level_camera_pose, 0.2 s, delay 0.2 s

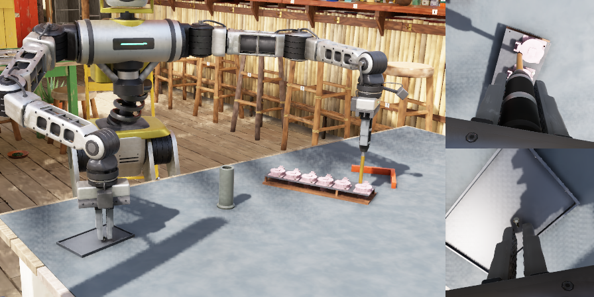R -251 564 1202, 0 100 0, 96 0 28, 9. L 400 422 1532, 1 100 0, -39 0 -92, 30. Base. Camera 589, 1 29 96, 100 -2 0
R437641550500600500596500528009 L600605633501600500461500408030 B500500500

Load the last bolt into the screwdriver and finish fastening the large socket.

R437644551500600500596500528019 L600605633501600500461500408000
